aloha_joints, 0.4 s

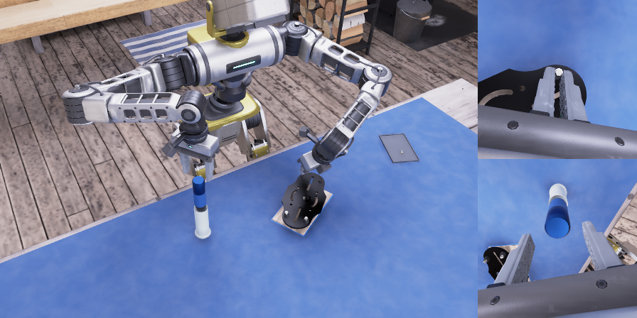R joints 117 68 -101 119 -74 97 107, 361 -277 1013, 0 0 -100, -82 -57 0, 58. L joints 79 29 -93 94 106 -93 -113, 351 92 843, -47 -3 -88, -5 100 0, 8. Torso joints 369. Base. Camera 1171 -601 1854, -65 36 -68, 48 88 0
[1.376, 0.506, -1.628, 1.639, 1.848, -1.622, -1.969, 0.07, 2.037, 1.180, -1.754, 2.083, -1.296, 1.699, 1.868, 0.53, 0.369, 0.000, 0.000, 0.000]

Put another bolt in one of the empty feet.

[1.370, 0.505, -1.630, 1.632, 1.840, -1.617, -1.975, 0.00, 2.037, 1.181, -1.754, 2.082, -1.296, 1.699, 1.868, 0.53, 0.369, 0.000, 0.000, 0.000]
